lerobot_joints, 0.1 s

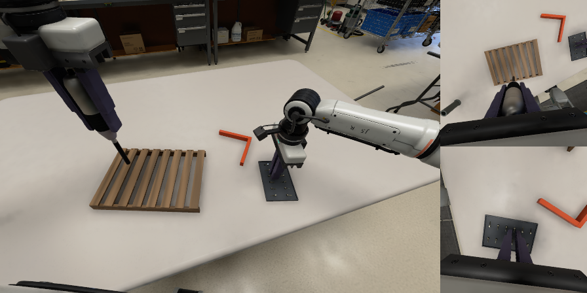R joints 78 30 -89 90 -100 85 -39, 487 -131 22, 0 0 -100, 99 16 0, 10. L joints 117 57 -89 110 -67 107 57, 386 263 283, -1 0 -100, 0 -100 0, 36. Torso joints 301. Base. Head 6 48. Camera 149 9 508, 66 7 -74, 11 -99 0
{"right_j1.pos": 78.4, "right_j2.pos": 30.4, "right_j3.pos": -89.0, "right_j4.pos": 90.4, "right_j5.pos": -100.0, "right_j6.pos": 85.0, "right_j7.pos": -39.0, "right_grip.pos": 8, "left_j1.pos": 116.5, "left_j2.pos": 57.2, "left_j3.pos": -88.6, "left_j4.pos": 110.5, "left_j5.pos": -67.4, "left_j6.pos": 106.9, "left_j7.pos": 56.8, "left_grip.pos": 28, "t1.pos": 301.2, "forward.pos": 0.0, "left.pos": 0.0, "turn_left.pos": 0.0, "pan.pos": 6.4, "tilt.pos": 48.0}

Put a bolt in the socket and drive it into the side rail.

{"right_j1.pos": 77.8, "right_j2.pos": 30.3, "right_j3.pos": -89.3, "right_j4.pos": 90.3, "right_j5.pos": -100.7, "right_j6.pos": 84.3, "right_j7.pos": -39.0, "right_grip.pos": 8, "left_j1.pos": 116.6, "left_j2.pos": 57.2, "left_j3.pos": -88.5, "left_j4.pos": 110.4, "left_j5.pos": -67.3, "left_j6.pos": 107.1, "left_j7.pos": 56.8, "left_grip.pos": 0, "t1.pos": 301.4, "forward.pos": 0.0, "left.pos": 0.1, "turn_left.pos": 0.0, "pan.pos": 6.4, "tilt.pos": 48.0}
